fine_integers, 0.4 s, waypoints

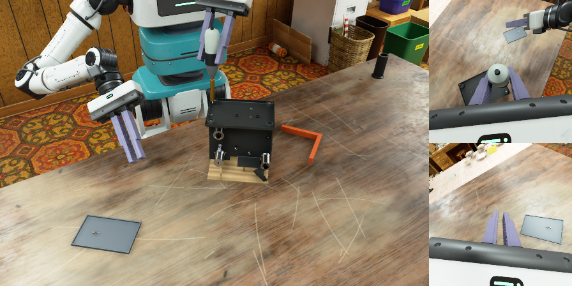R 532 -276 204, 82 7 -56, -23 -86 -46, 12. L 399 -40 344, 40 -42 -81, -73 -69 0, 37. Base. Camera 1245 -359 798, -73 28 -63, 37 93 -1
53171,-27635,20399,-24545,6204,-12670,1172,39863,-4008,34437,25540,-10973,8172,3674,0,0,0

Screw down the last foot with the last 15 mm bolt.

53635,-30393,17818,-24621,10244,-10919,1172,39466,-3670,33415,25532,-11141,8162,2680,-21,-1,-4
